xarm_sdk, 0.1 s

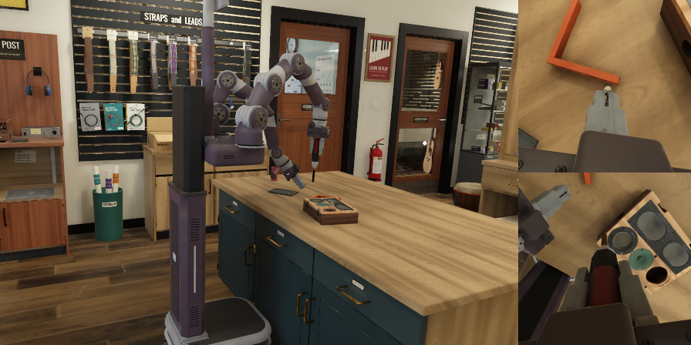R 466 -53 281, -5 2 -100, 70 -72 -5, 31. L 469 61 92, 61 -19 -77, -59 -75 -29, 2. Base. Camera -626 -1690 554, 43 88 -19, 90 -43 3
right.set_servo_cartesian([465.9, -53.4, 281.2, -177.3, 1.0, 44.3])
right.set_gripper_position(284)
left.set_servo_cartesian([469.2, 61.3, 91.6, -159.0, -34.8, -50.8])
left.set_gripper_position(15)
base.move(0.0, 0.0, 0.0)

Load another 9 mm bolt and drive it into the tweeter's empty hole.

right.set_servo_cartesian([466.4, -52.4, 281.9, -176.9, 1.0, 44.8])
right.set_gripper_position(0)
left.set_servo_cartesian([458.7, 20.3, 100.3, -166.0, -48.0, -41.7])
left.set_gripper_position(0)
base.move(-0.1, 0.1, 0.0)
